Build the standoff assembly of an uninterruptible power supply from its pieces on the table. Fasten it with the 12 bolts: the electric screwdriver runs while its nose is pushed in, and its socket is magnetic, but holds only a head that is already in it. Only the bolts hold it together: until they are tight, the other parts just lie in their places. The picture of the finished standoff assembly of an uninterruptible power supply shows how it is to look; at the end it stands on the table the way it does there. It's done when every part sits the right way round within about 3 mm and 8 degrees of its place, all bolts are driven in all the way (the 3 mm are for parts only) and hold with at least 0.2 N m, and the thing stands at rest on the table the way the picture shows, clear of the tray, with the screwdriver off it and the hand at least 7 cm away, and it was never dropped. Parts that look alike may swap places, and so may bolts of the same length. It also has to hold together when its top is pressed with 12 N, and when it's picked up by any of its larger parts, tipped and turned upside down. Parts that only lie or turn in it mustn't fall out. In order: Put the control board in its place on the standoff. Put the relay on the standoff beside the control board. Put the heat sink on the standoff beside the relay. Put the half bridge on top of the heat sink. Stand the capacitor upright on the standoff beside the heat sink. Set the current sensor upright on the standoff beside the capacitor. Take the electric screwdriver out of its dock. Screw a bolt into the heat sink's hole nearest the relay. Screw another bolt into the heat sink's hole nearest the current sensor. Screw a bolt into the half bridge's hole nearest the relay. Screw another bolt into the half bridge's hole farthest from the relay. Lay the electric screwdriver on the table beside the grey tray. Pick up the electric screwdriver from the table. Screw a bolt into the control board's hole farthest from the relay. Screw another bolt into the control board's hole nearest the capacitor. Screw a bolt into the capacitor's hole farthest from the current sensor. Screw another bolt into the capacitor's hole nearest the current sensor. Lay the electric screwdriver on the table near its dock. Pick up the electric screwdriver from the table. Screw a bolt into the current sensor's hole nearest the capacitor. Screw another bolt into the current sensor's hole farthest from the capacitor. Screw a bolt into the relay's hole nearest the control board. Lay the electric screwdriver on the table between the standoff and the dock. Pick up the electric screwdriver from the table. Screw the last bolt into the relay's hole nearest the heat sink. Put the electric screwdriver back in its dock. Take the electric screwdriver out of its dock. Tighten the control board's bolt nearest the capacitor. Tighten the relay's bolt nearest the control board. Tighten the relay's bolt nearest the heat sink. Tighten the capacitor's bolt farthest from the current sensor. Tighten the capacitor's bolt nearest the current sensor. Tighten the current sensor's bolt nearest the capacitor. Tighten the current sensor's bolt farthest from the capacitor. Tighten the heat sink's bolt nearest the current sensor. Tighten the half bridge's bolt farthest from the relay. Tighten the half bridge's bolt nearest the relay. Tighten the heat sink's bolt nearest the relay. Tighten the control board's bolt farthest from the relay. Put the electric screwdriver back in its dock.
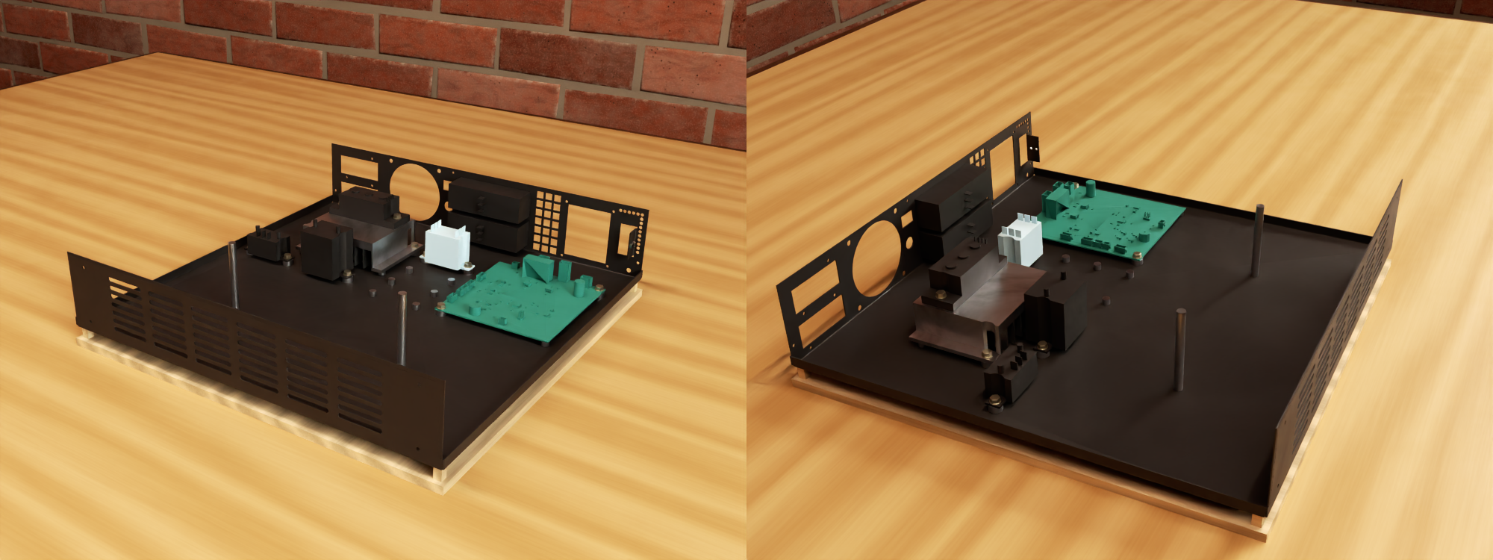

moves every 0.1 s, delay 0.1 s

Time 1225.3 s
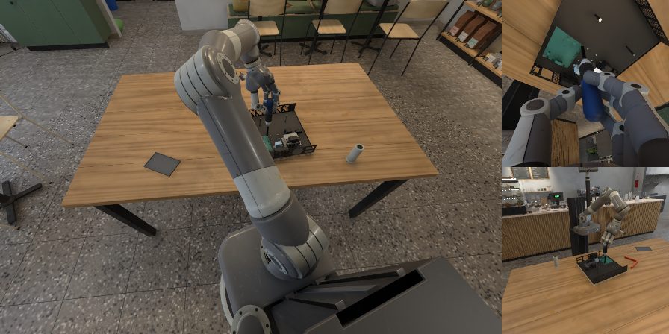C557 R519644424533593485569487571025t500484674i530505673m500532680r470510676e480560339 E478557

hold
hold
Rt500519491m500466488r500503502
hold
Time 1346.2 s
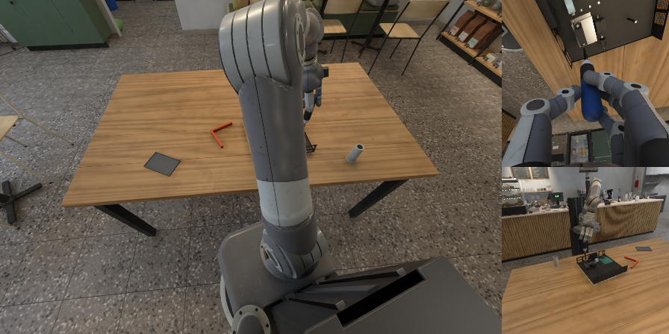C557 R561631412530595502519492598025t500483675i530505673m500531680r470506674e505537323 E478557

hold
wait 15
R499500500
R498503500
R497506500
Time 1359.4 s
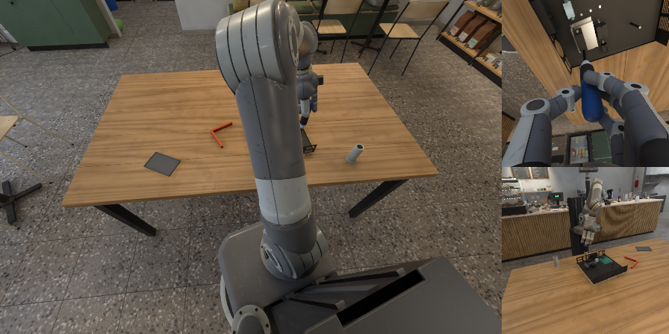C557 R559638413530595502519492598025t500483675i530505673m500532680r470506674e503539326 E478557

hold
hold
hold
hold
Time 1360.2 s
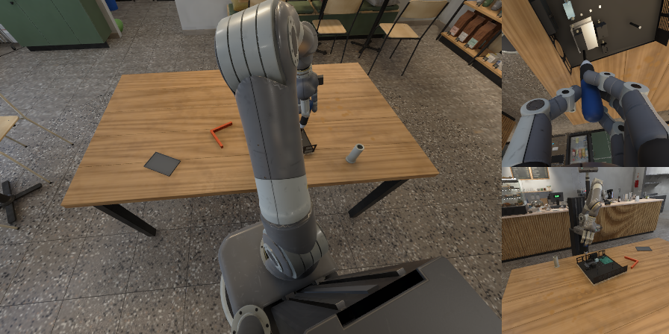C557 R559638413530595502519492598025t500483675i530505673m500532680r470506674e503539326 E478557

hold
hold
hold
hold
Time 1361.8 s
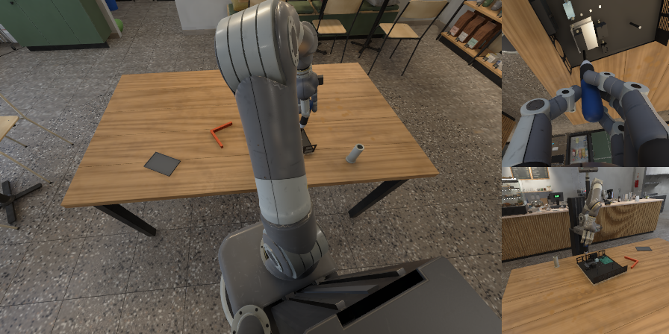C557 R559638413530595502519492598025t500483675i530505673m500532680r470506674e503539326 E478557

hold
hold
hold
hold
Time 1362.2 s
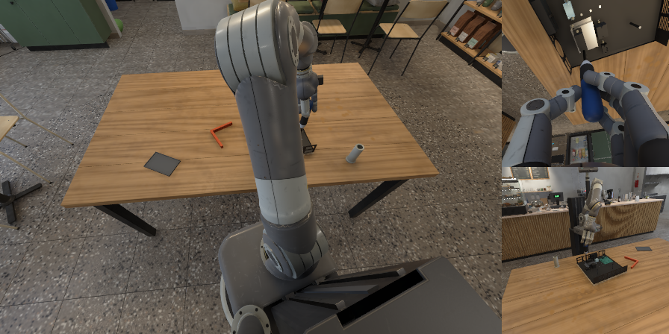C557 R559638413530595502519492598025t500483675i530505673m500532680r470506674e503539326 E478557

hold
Rm500465487
hold
hold
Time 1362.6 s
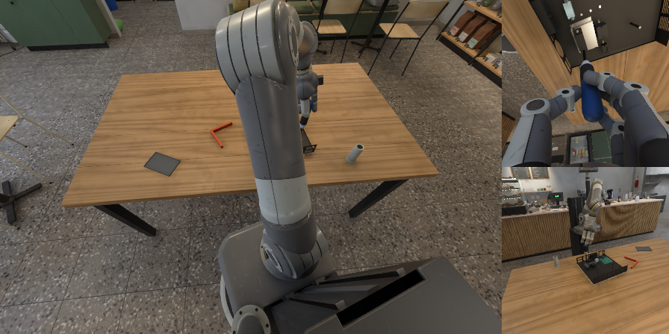C557 R559638413530595502519492598025t500483675i530505673m500532680r470506674e503539326 E478557

hold
hold
hold
hold
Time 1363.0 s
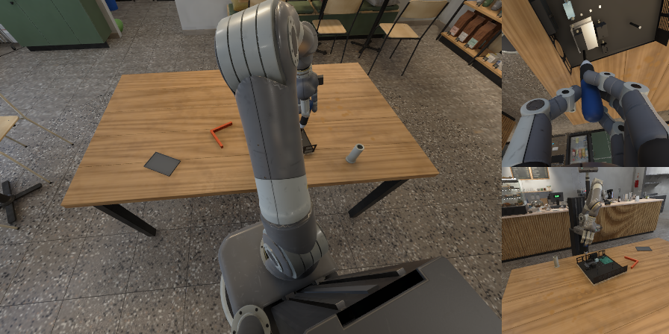C557 R559638413530595502519492598025t500483675i530505673m500532680r470506674e503539326 E478557

hold
R500502499
R500500499
R501498500
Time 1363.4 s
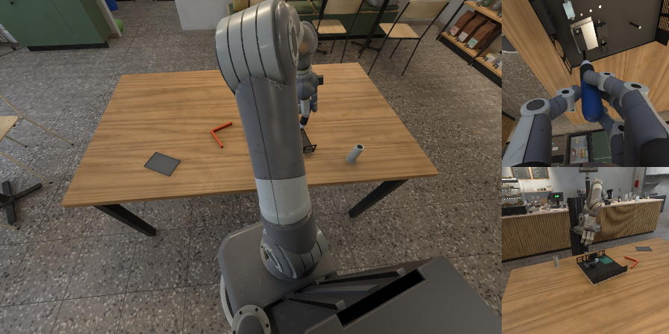C557 R559638412530595502519492598025t500483675i530505673m500532680r470506674e503539326 E478557

R502494500
R502488500
R502478500
R501472500
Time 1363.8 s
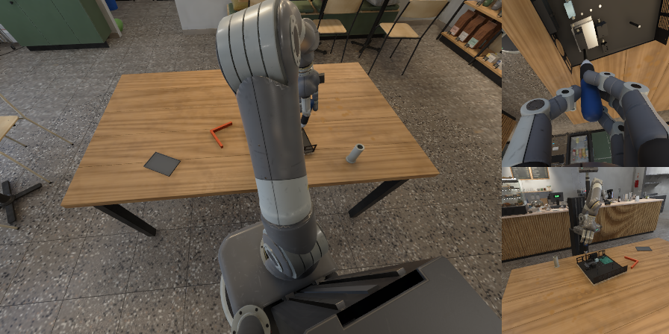C557 R560634412530595502519492598025t500482676i530505673m500531680r470506674e504537324 E478557

R500471500500499500500
R498472499500498500500
R491478496500495500500
R482488495500490499500
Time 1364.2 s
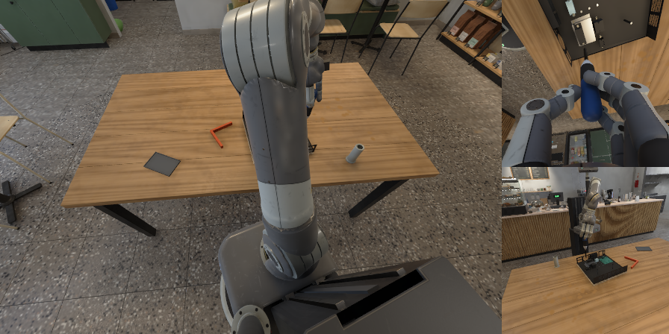C557 R560624412530595503518492598025t500482676i530505673m500531680r470506674e506535320 E478557

R474502494500487498500
R470514494501486498500e496493482
R472519494501487498500
R479519495500489499500
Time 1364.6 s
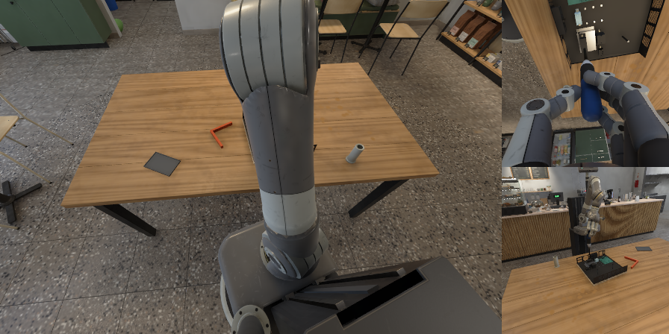C557 R548625410531595510497491600025t500482676i530505673m500531680r470506674e506531310 E478557

R488515497500493499500
R495509499
R498504499
hold
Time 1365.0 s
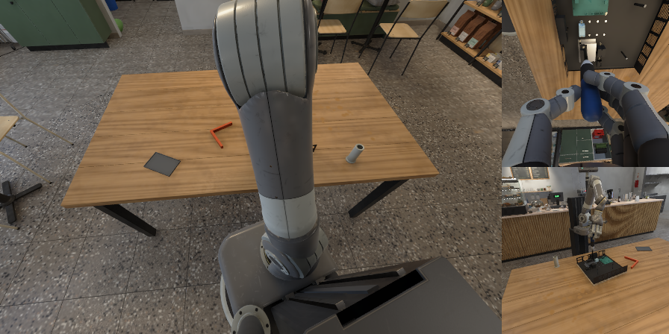C557 R544631409531594512488491599025t500482676i530505673m500531680r470506674e505531310 E478557

hold
R500499500
hold
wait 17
R500501499
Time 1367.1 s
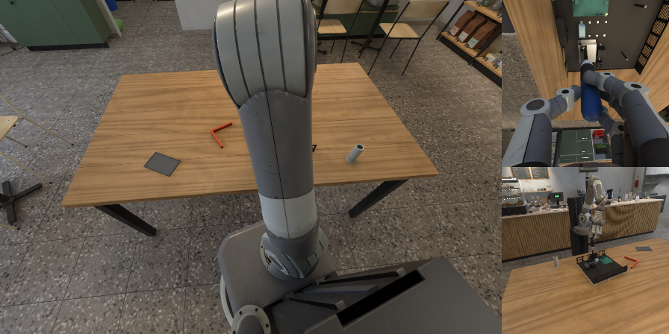C557 R544631409531594512488491599025t500482676i530505673m500531680r470506674e505531310 E478557

R500503497
R501505497
R502507499
R503507500
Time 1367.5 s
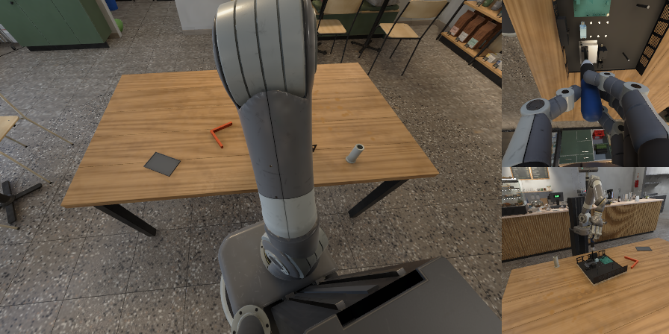C557 R544633408531594512488491599025t500482676i530505673m500531680r470506674e505531310 E478557

R503505501
R502503500
R501502500
R501501500
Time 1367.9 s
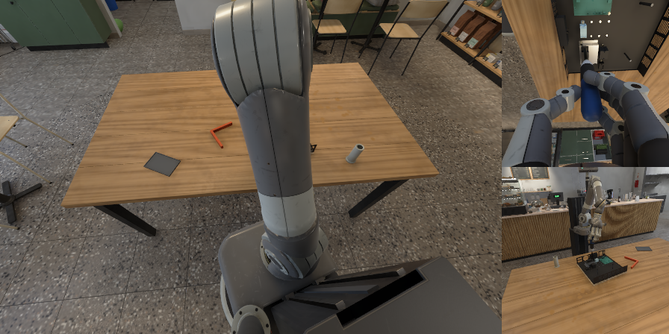C557 R545636408531594512488491599025t500482676i530505673m500531680r470506674e504532311 E478557

R501501500
R500501499t500518492
hold
hold
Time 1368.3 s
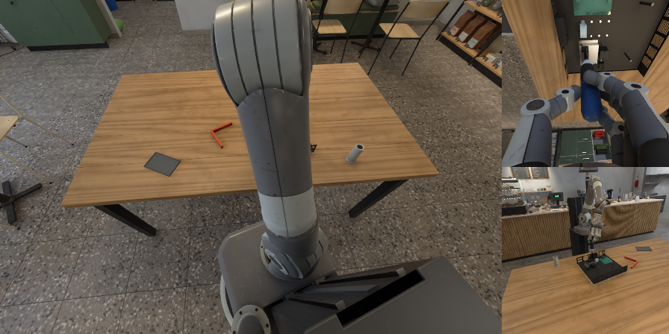C557 R545636408531594512488491599025t500482676i530505673m500531680r470506674e504532312 E478557

hold
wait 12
R501498500
R501497500
hold
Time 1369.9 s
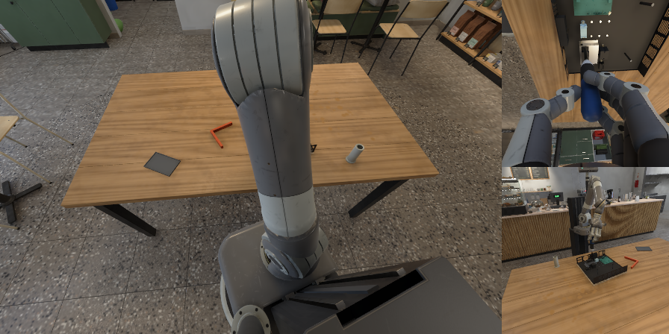C557 R545636408531594512488491599025t500482676i530505673m500531680r470506674e505532311 E478557

hold
R500500500
hold
R500501500
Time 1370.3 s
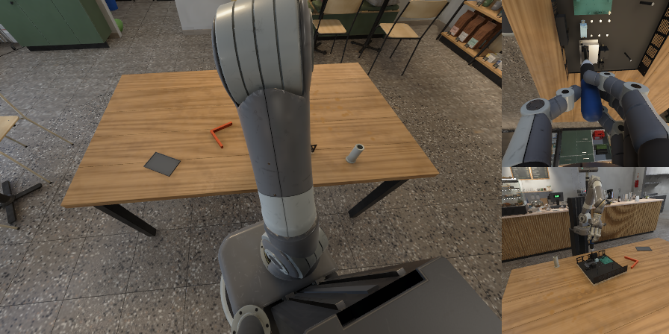C557 R545636408531594512488491599025t500482676i530505673m500531680r470506674e505532311 E478557

hold
hold
hold
hold
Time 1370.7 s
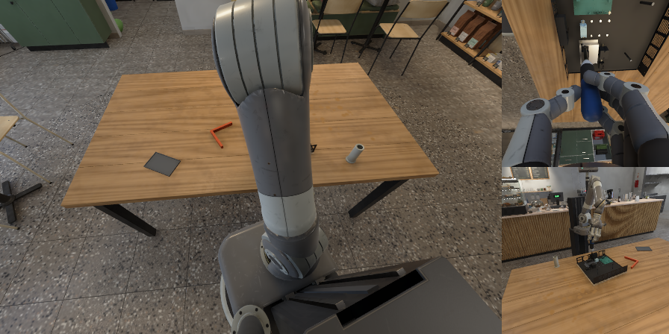C557 R545636408531594512488491599025t500482676i530505673m500531680r470506674e504532311 E478557

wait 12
R500501501
R500502501
R500503500
R500503499
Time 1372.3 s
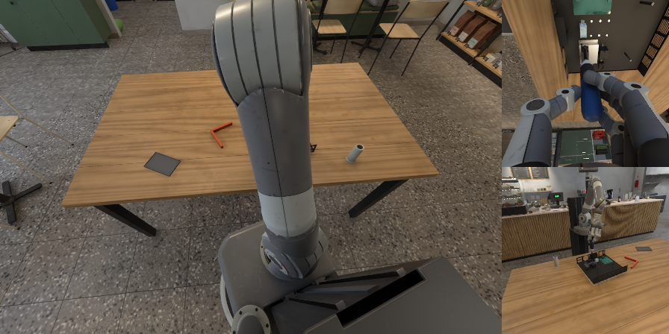C557 R545637408531594512488491599025t500483675i530505673m500531680r470506674e504532312 E478557

R500503499
R500503500
R500503500
R501503500
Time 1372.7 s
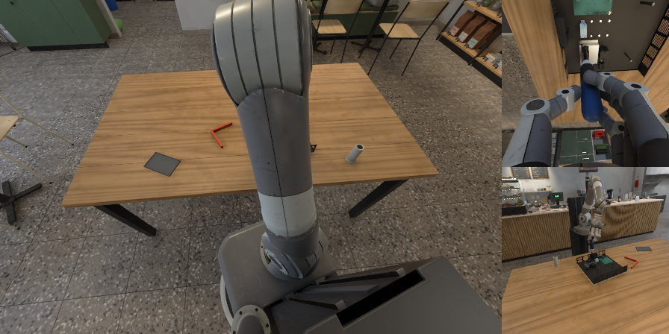C557 R545637408531594513488491599025t500483675i530505673m500531680r470506674e504532312 E478557

R501503500
R500503500
hold
hold
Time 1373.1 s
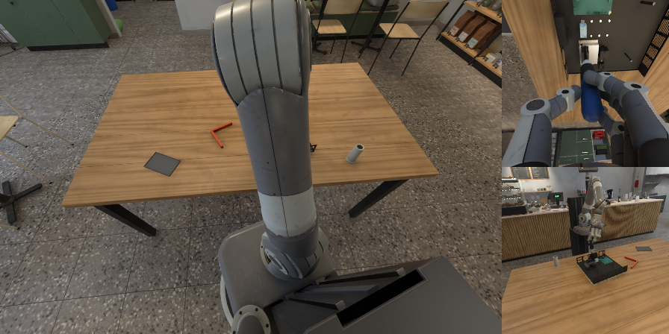C557 R545637408531594513488490599025t500483675i530505673m500531680r470506674e504532312 E478557

hold
hold
hold
R500503500
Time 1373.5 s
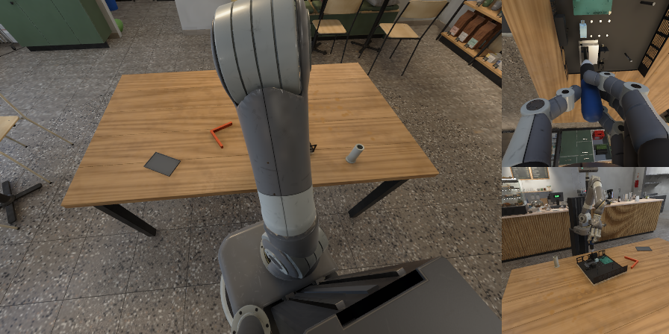C557 R545637408531594513488491599025t500483675i530505673m500531680r470506674e504532312 E478557

hold
hold
hold
hold
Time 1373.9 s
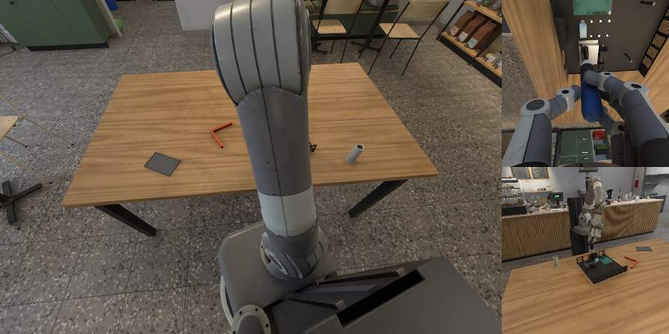C557 R545638408531594513488490599025t500483675i530505673m500531680r470506674e504532312 E478557

R500503499
hold
hold
hold
